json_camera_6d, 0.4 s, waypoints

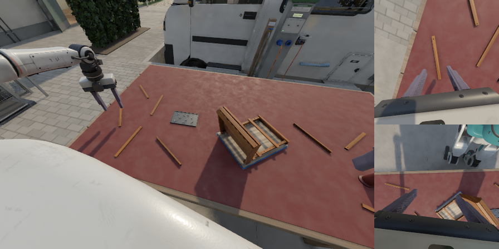R 401 96 223, 0 65 76, -91 -32 27, 128. L -390 -95 664, -1 64 77, 96 -21 19, 66. Base. Head 25 50. Camera 535, 0 -64 -77
{"right": {"position": [0.401, 0.096, 0.223], "rotation": [-0.421, 0.692, -0.586, -0.907, -0.324, 0.269], "gripper": 0.128}, "left": {"position": [-0.390, -0.095, 0.664], "rotation": [-0.283, -0.735, 0.616, 0.959, -0.212, 0.188], "gripper": 0.066}, "base": [0.000, 0.000, 0.000], "head": [0.435, 0.874]}

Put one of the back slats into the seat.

{"right": {"position": [0.401, 0.096, 0.223], "rotation": [-0.421, 0.692, -0.586, -0.907, -0.324, 0.269], "gripper": 0.128}, "left": {"position": [-0.390, -0.068, 0.695], "rotation": [-0.284, -0.733, 0.618, 0.959, -0.217, 0.183], "gripper": 0.066}, "base": [0.000, 0.000, 0.000], "head": [0.435, 0.874]}
